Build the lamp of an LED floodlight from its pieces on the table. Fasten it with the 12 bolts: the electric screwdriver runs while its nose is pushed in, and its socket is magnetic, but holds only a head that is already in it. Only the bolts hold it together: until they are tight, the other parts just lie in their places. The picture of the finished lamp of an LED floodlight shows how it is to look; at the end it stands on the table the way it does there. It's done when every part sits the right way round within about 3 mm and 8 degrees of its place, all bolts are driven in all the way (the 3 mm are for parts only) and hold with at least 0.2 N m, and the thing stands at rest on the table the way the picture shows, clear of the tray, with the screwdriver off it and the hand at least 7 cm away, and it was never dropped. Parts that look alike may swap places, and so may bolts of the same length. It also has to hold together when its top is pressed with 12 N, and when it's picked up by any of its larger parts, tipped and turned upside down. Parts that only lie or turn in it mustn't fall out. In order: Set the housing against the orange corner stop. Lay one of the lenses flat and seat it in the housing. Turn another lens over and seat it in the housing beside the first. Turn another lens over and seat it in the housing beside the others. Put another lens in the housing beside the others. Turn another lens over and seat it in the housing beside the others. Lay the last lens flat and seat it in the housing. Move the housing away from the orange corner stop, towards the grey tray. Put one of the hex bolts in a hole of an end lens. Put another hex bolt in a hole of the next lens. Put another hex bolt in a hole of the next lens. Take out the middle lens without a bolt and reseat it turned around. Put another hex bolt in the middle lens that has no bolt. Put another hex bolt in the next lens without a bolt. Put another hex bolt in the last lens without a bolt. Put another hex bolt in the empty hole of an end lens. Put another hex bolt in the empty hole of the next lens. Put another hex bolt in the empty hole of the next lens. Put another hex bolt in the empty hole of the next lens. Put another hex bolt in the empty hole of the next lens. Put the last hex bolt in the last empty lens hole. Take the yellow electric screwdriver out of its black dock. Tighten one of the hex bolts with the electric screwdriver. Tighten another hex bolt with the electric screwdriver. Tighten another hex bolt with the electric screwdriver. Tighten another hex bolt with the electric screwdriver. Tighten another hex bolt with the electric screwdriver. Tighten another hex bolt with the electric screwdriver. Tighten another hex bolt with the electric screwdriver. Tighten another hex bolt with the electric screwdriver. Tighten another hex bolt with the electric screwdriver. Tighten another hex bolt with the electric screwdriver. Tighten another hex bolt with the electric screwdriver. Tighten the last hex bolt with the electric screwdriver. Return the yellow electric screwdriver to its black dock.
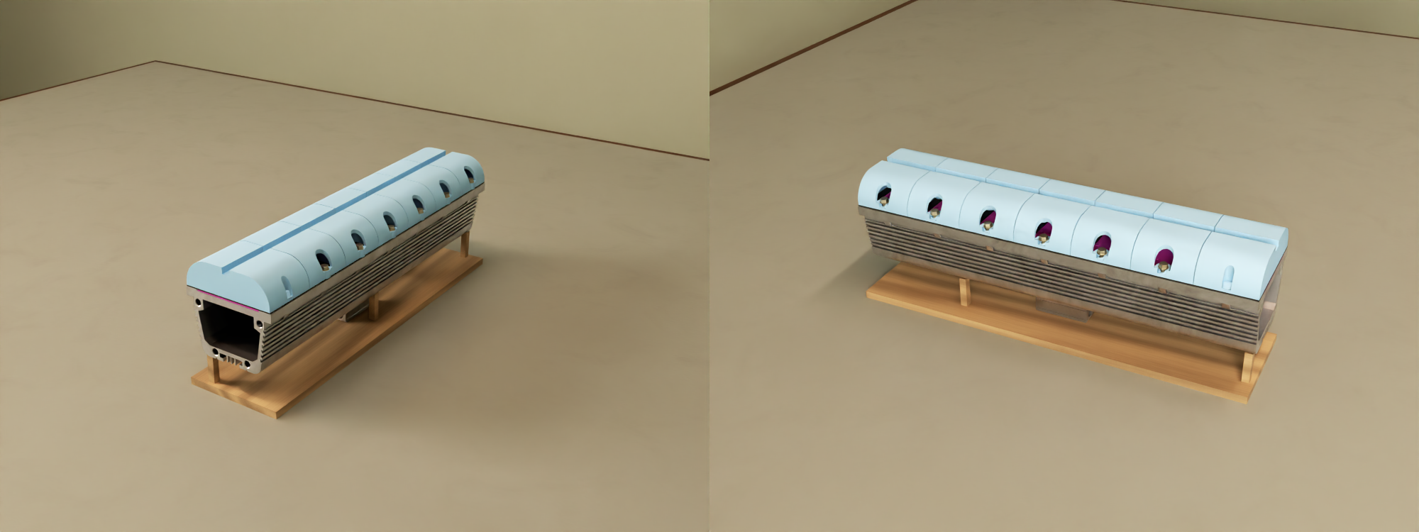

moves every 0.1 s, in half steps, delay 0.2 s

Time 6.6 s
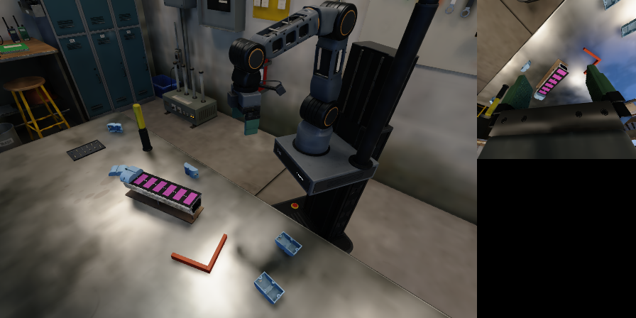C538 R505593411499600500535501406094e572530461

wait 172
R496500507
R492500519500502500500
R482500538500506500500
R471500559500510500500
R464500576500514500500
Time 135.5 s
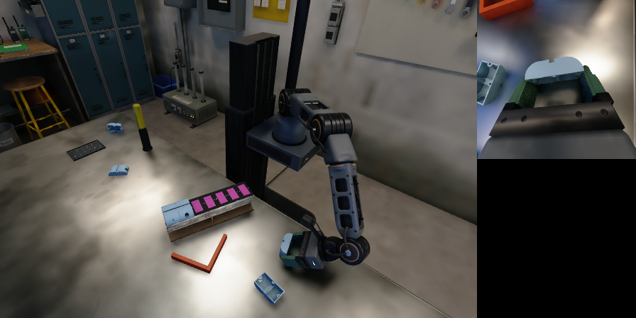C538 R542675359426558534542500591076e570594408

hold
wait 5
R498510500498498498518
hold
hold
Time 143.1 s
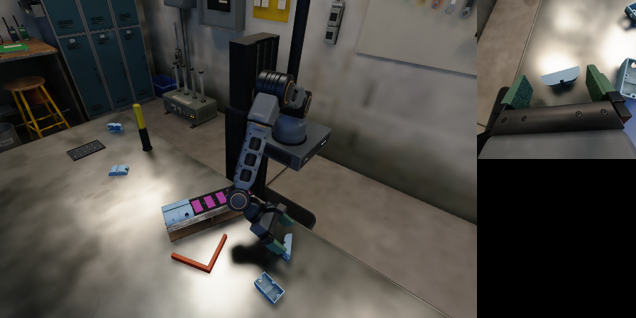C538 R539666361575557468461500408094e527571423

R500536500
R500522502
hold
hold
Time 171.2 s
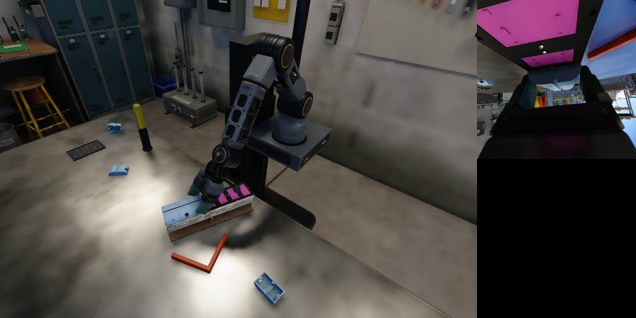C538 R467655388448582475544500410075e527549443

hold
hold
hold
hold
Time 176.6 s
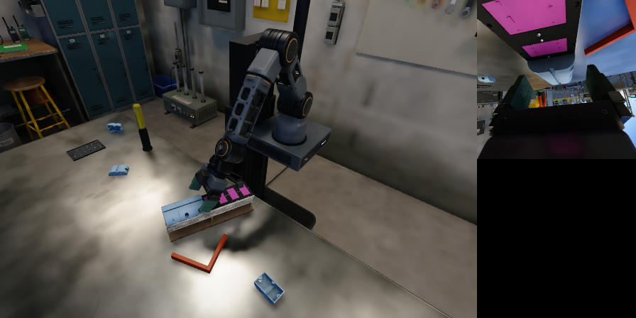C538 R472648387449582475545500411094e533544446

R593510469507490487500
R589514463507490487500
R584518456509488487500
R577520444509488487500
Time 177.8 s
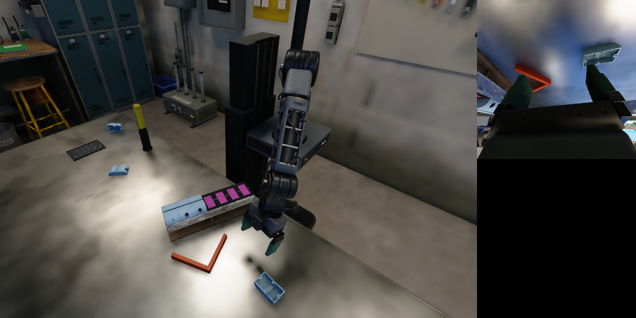C538 R519658351477596482564501423094e546560423

R534520432503494494500
R524514454502496496500
R513508473
R505504487
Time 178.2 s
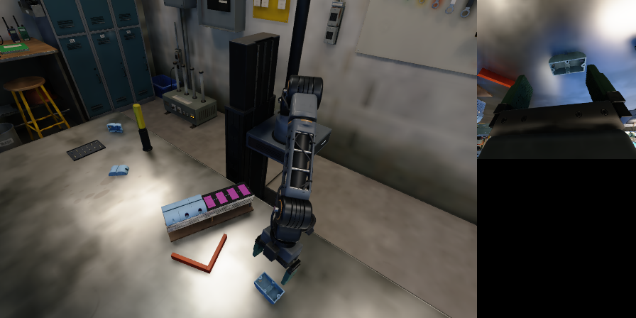C538 R527663335483598485568501427094e548573414

R502502496500500500500
hold
hold
hold
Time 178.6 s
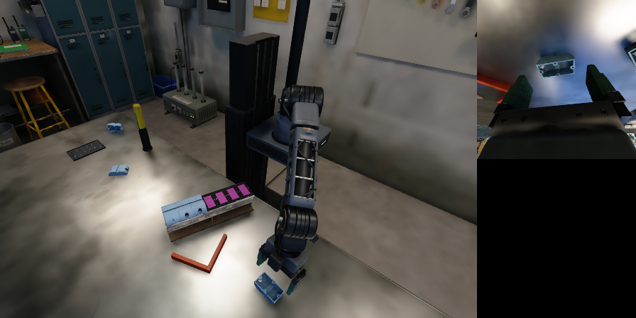C538 R528664332484598485568501427094e548575413

hold
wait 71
R498500498496500502500
R494502497493500507500
R491506495487500513500
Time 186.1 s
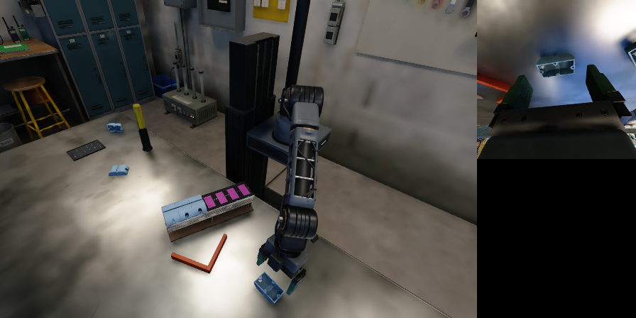C538 R528664332483597484568500427094e548575414

R489508493484500520500
R489508491480502524500
R489508489478502524500
R489508491480500522500
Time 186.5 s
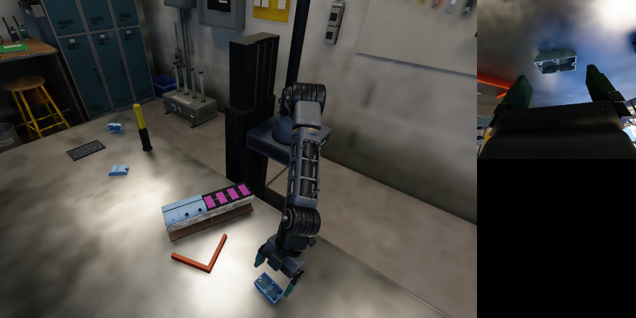C538 R525665331470591473568501427094e550573414

R491512493484500518500
R495522494489500511500
R498532498493500507500
R498530500
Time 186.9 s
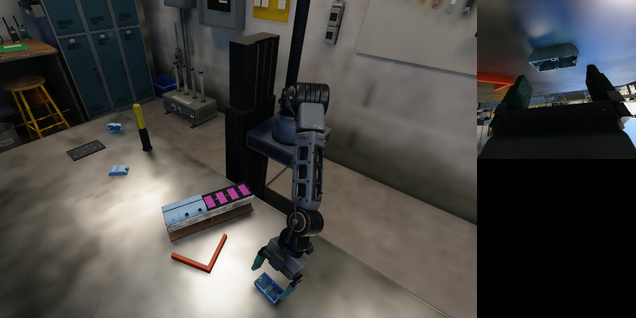C538 R523668329458583462568501426094e552574413

R500522500
R500510500
hold
hold
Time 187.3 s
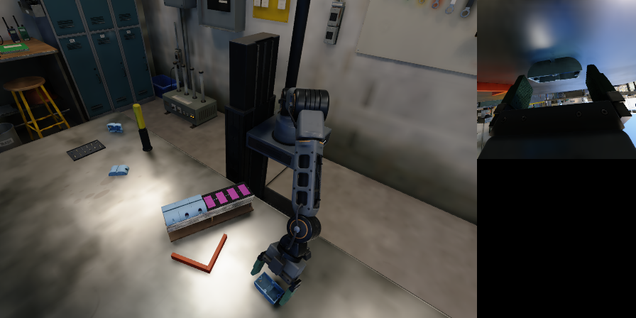C538 R523673329457582461568500426094e552577412

hold
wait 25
R500502500502502500500
R500504500502504498500
R500506498
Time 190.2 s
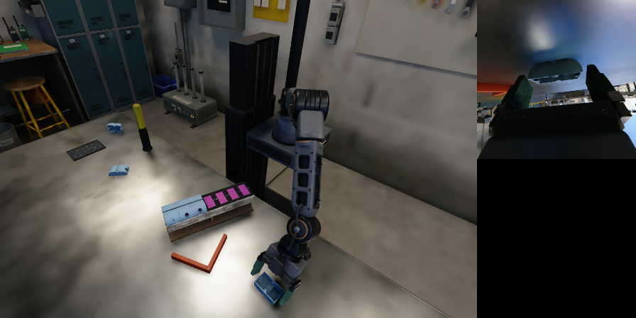C538 R523673329457582462567501426094e552578412

R498504498500504498500
hold
hold
R500500502500500500466
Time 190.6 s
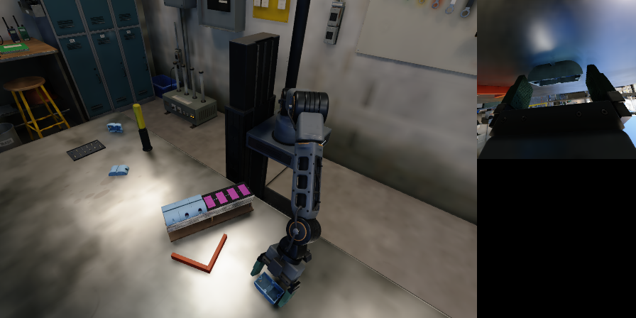C538 R523674329457583463565500424094e551579412

hold
hold
hold
hold
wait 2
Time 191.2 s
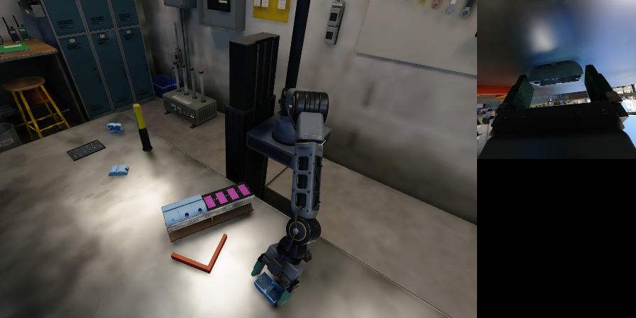C538 R523674329457583463565500424081e551579412

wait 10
R500498500
R502490500502500500500
R502480504504500498500
R509476511509504489500
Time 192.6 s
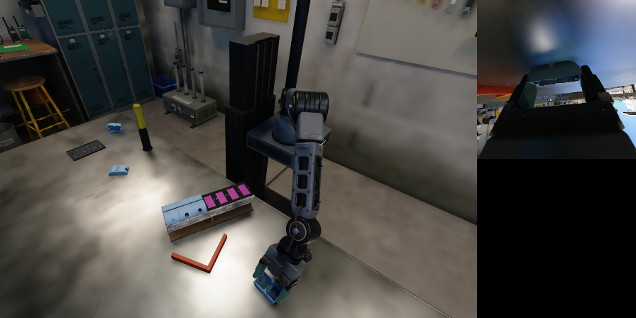C538 R523674329457583463565500424077e552578412

R514478519514506481500
R520478522520506476500
R523478526522508474500
R525482528521508472500
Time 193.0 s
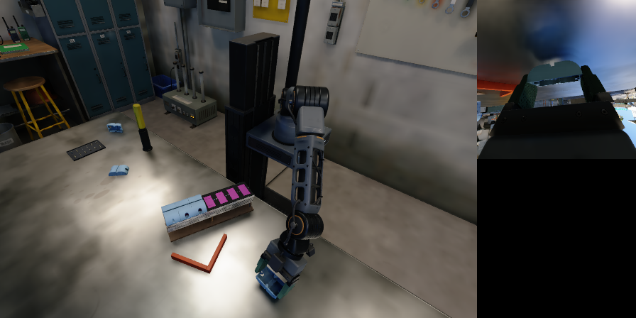C538 R525669332465589472563500422077e551574414

R525486528521508470500
R525488528521508470500
R523490528521508470500
R523492528521508470500
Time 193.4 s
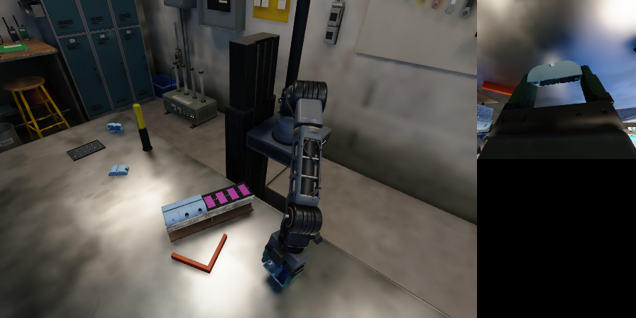C538 R531665338484598488558500419077e549572415

R523496530521508470500
R523498530519508470500
R523500530519508470500
R523502528519508468500
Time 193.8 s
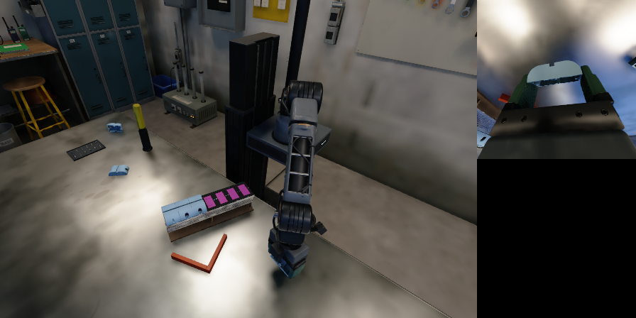C538 R536664344506600504553500415077e546573415

R523502526517508468500
R525504528517508468500
R523506528517508468500
R523508528517508468500
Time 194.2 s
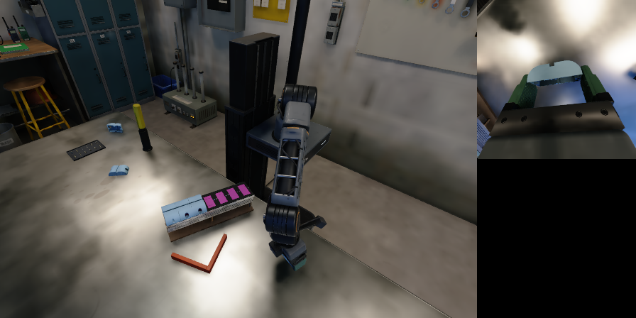C538 R541664350530594516548500412077e543576414

R523510528515508468500
R523512528515508468500
R523516528515508468500
R523520528515506468500
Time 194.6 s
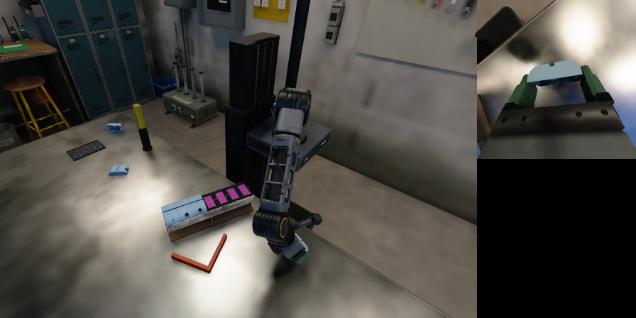C538 R546666357552582524542500409077e539581413

R523522526513506469500
R518522522509506473500
R514520517508506481500
R507516509505504489500
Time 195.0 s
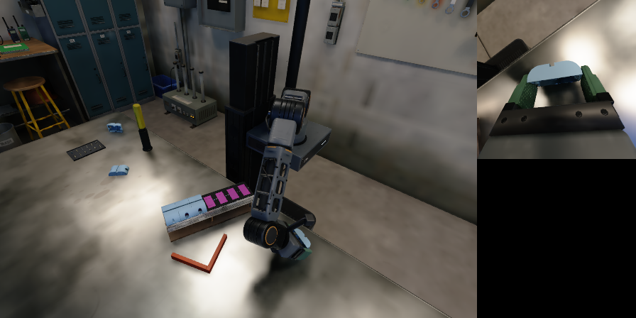C538 R551671363571564529538500407077e536588412

R502514504
R500508500
R500506500500500500500
hold
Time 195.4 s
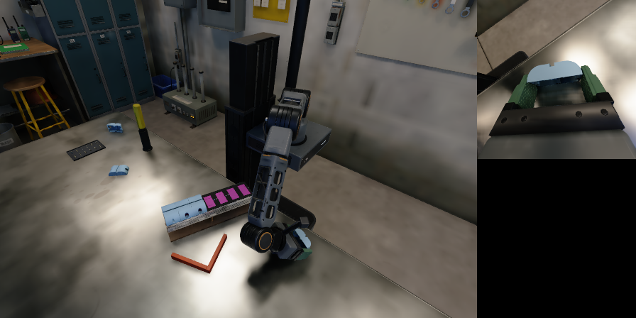C538 R553674364576558529536500407076e535591411

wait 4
R500504500498500500518
hold
hold
hold
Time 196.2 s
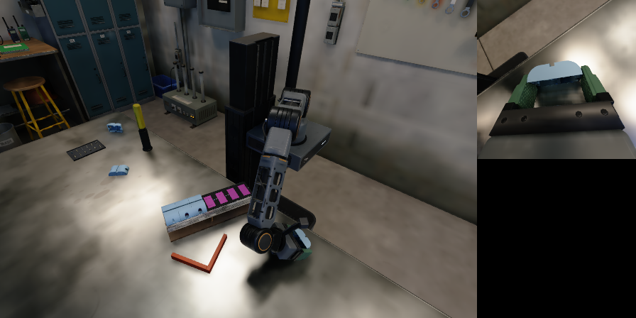C538 R553674364577557529535501406076e535591411

hold
R500500500
hold
hold
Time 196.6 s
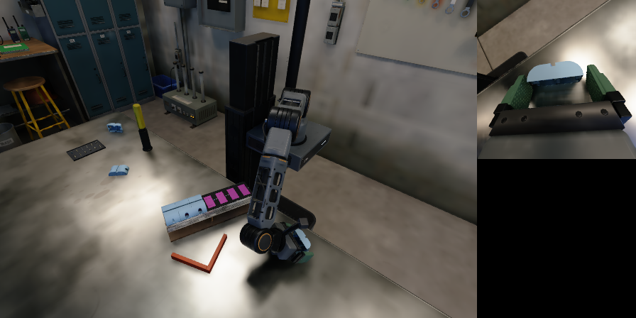C538 R553675364577557529536500407094e535591411

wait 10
R500492500
R500480500
R500464500500498500500
R500452502
R501452506500490500500
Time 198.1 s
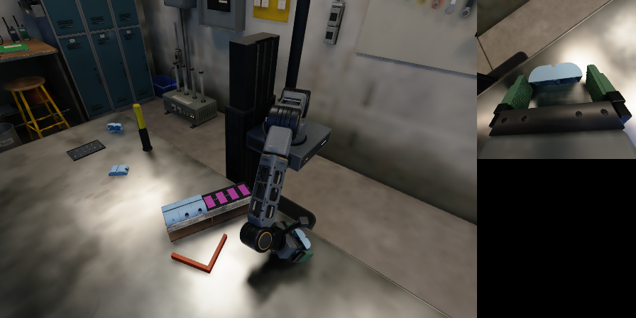C538 R553672364577557529536500407094e535588412

R503466512500478500500
R504478516500468500500
R504484518500464500500
R502486518500462500500
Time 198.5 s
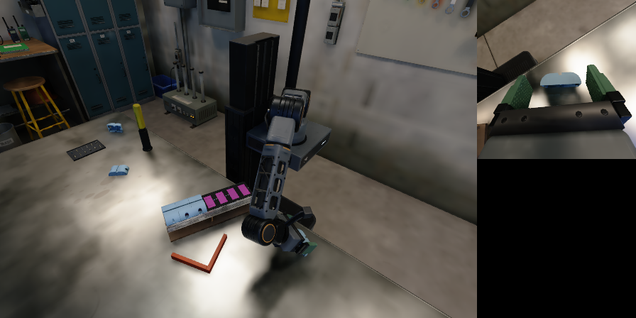C538 R553663366572558538546500411094e538584412

R502488520500462500500
R502488518500462500500
R502488518500462500500
R502490518502462500500
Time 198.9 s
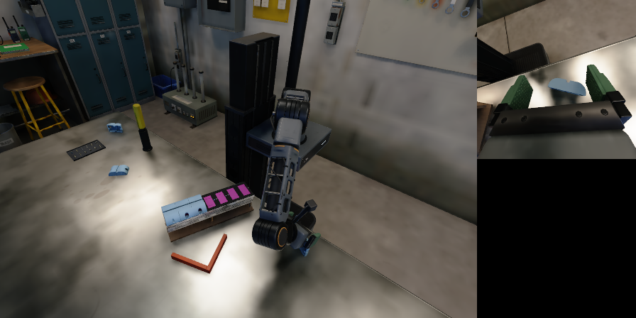C538 R553660370559558557569500428094e542585411

R502492518502462500500
R502494516500462500500
R501494514500462500500
R501492514500462500500
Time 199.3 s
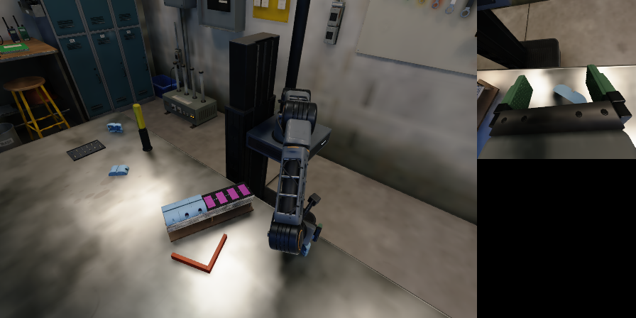C538 R554658374540558571587500451094e547586410

R501494512500462502500
R501494512500462502500
R501496510500462500500
R501496510500462500500
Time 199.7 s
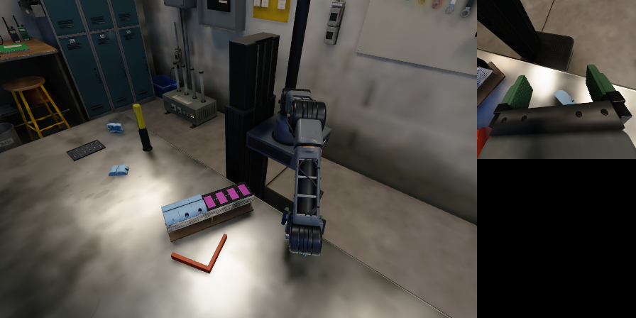C538 R554656377517558580598501478094e553584409

R501498508500464500500
R501498506500464500500
R500498504500462500500
R502498504500462500500
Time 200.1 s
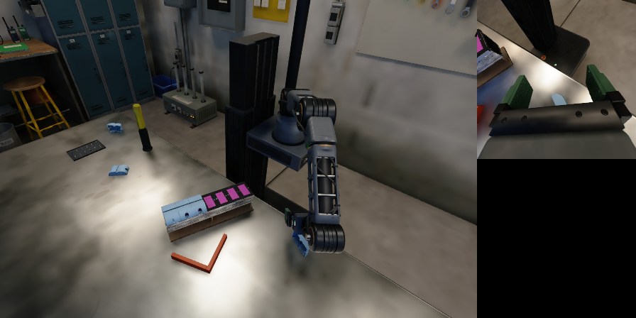C538 R554655379494558581600501507094e559582410

R502500502500464500500
R500500500500462500500
R500498500500462500500
R502500498500462500500
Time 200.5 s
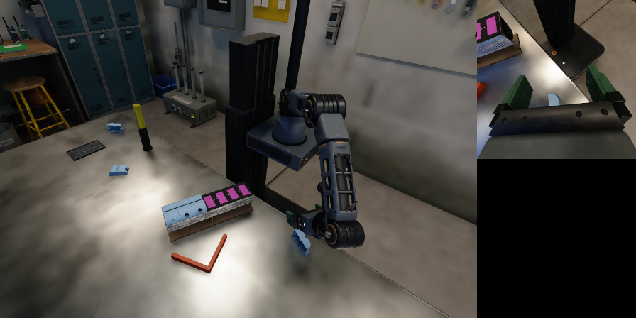C538 R554655379471558576594500535094e565579411

R500500496500464500500
R502502496500464500500
R501502494500462500500
R501502492498462500500
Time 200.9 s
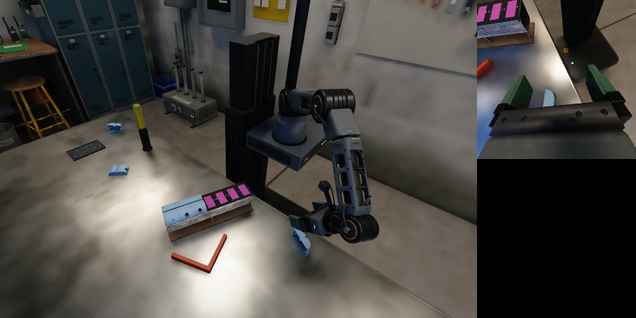C538 R554655379451557565580500560094e570575413

R499504492498462500500
R499504492500464500500
R501504488500462500500
R501504486500462500500
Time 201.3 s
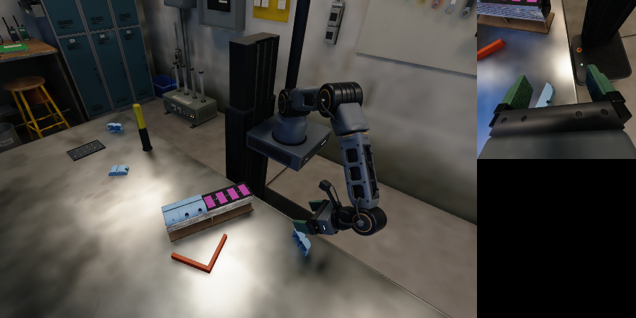C538 R554656377434558548559501581094e574572416

R501504488500464500500
R501506486500462500500
R500508484500462500500
R500508484500462500500
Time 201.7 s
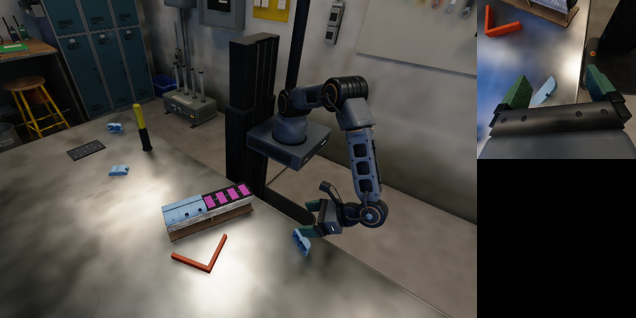C538 R554657374423557528534500594094e578568419

R500508484498462500500
R500510484498464500500
R500512482500464500500
R500514482500462500500
